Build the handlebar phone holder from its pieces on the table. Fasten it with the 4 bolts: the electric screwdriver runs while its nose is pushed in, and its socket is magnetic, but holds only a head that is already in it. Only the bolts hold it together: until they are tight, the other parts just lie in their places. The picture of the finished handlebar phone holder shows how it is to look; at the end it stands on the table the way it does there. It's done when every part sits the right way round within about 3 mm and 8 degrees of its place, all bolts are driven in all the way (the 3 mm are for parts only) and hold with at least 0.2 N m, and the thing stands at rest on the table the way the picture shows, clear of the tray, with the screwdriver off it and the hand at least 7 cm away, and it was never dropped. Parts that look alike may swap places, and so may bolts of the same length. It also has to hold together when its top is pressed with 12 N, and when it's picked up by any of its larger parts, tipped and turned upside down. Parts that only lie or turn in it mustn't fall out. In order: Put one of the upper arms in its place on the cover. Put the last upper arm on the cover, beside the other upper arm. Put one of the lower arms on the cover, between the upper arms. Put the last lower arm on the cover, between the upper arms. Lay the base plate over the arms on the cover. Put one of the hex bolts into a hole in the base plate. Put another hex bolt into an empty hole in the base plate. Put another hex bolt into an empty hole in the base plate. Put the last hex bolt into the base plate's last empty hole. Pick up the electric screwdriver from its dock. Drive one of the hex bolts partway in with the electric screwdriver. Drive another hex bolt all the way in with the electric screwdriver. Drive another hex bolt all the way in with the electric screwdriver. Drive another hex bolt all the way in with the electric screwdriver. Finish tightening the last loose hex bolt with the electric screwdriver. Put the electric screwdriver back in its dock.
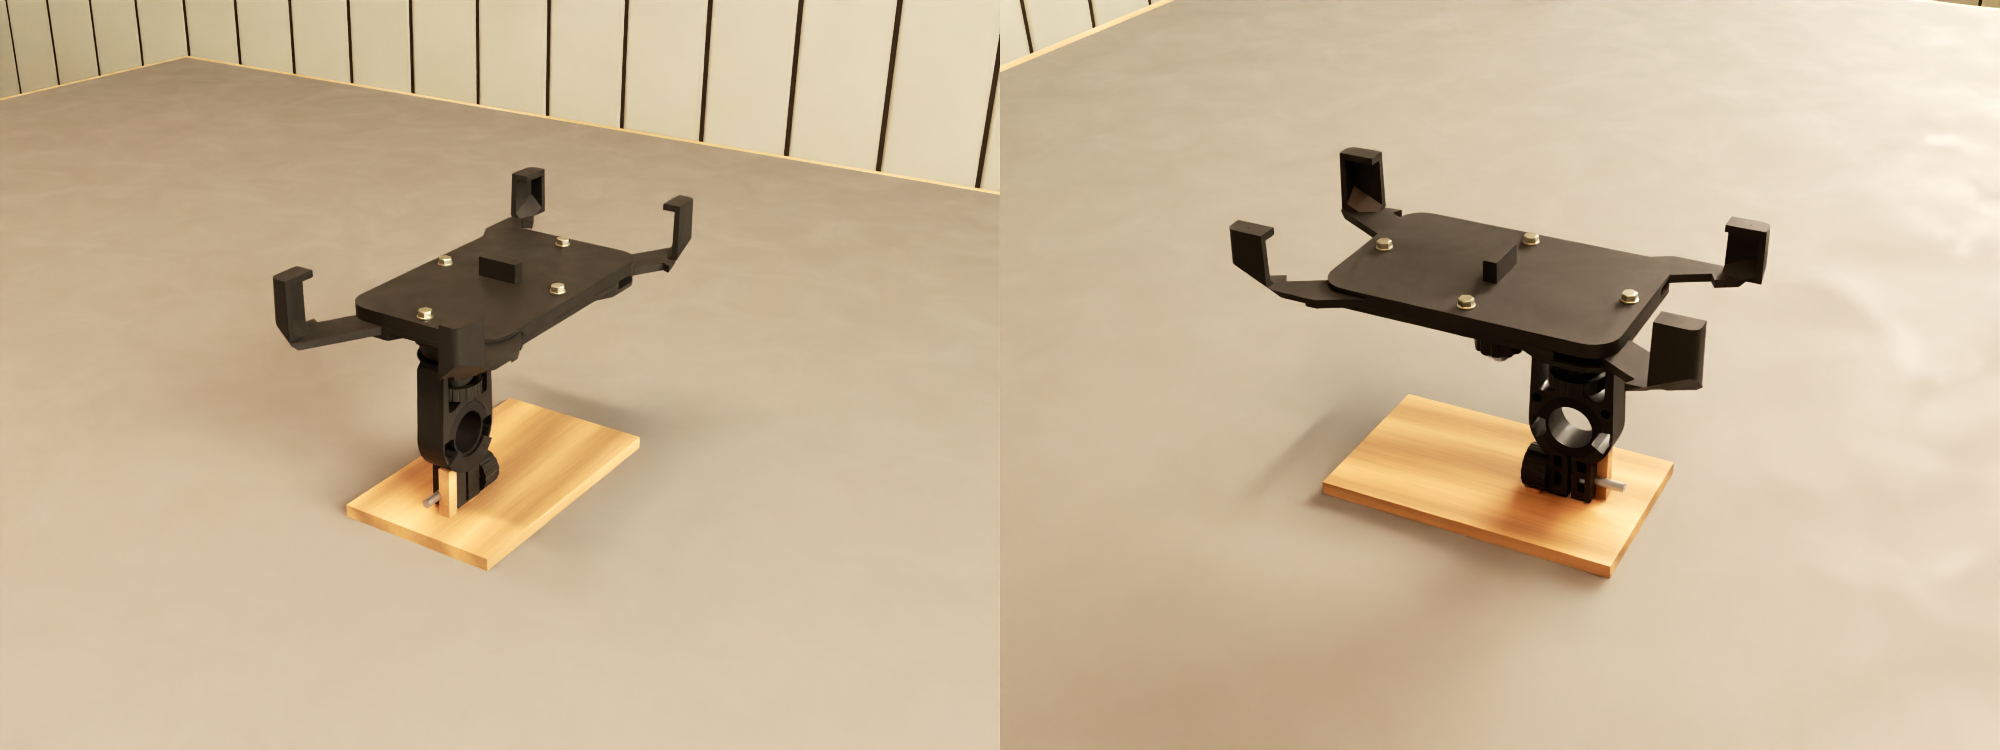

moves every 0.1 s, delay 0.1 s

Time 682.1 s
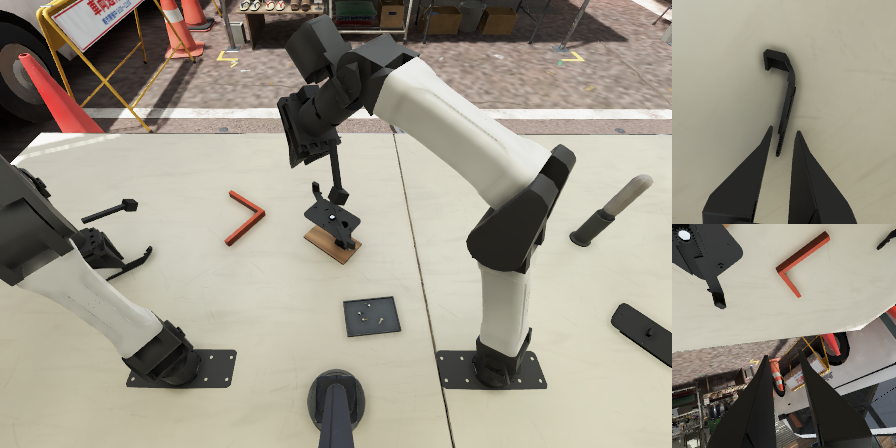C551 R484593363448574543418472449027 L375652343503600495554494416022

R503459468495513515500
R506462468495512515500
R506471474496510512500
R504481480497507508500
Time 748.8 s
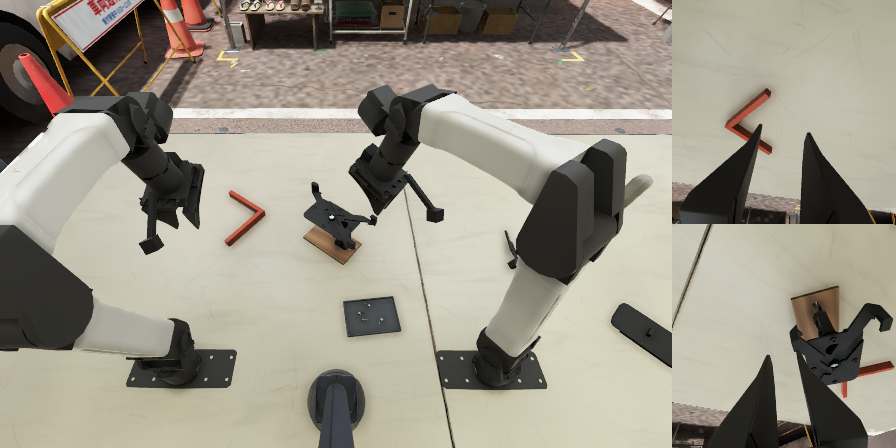C551 R528625362477596514431494428024 L426621348501596527400500505041

R548493519490518502508
R552499515490519503500
R555503511491519504500
R556507508491520504500
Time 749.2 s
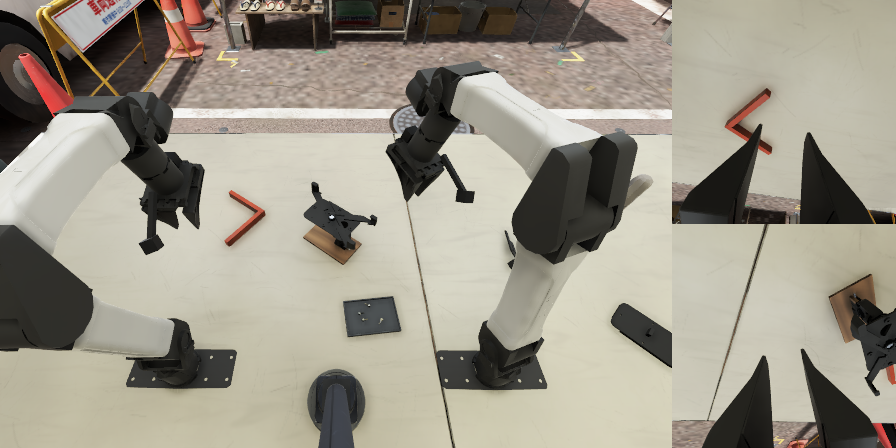C551 R547623369477597508416484448032 L426621348501596527400500505041

R556509506491520505500
R556512501490520506500
R555513497491520506500
R554514494491521507500
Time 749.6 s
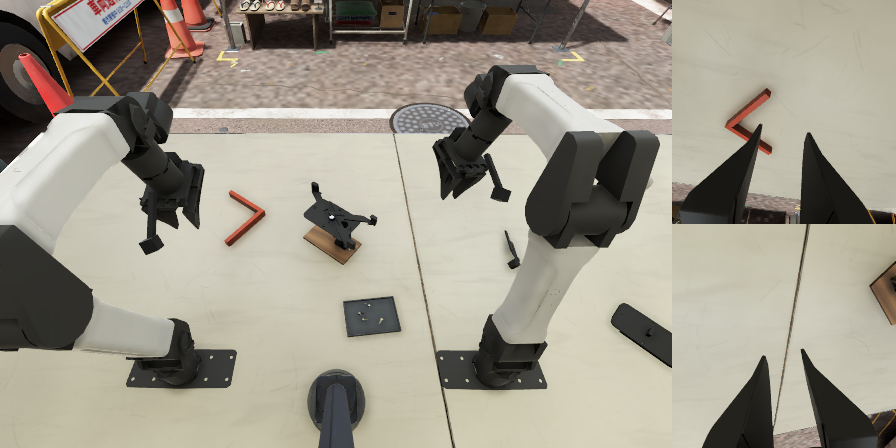C551 R571627371471596504406473478032 L426621348501596527400500505041

R553515492492521508500
R552518489493520508500
R551520485494520509500
R549522483494521509500
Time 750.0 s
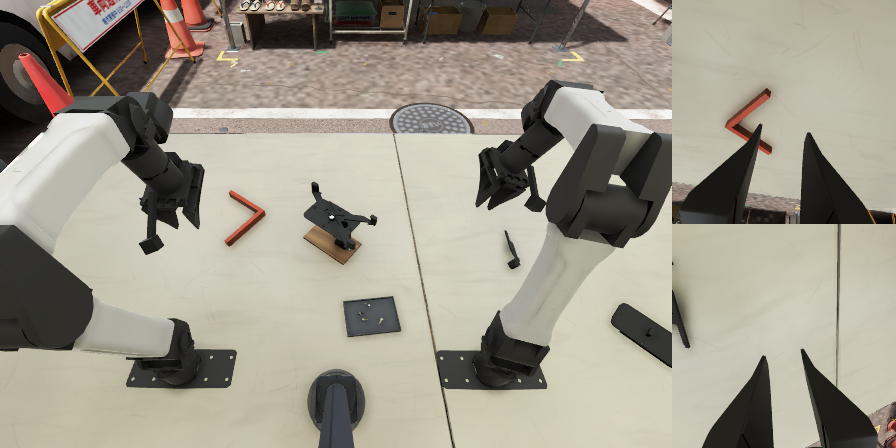C551 R591633367463593505407463507032 L426621348501596527400500505041

R546524482495521509500
R540528481496519509500
R532529481497516508500
R523527485498511506500
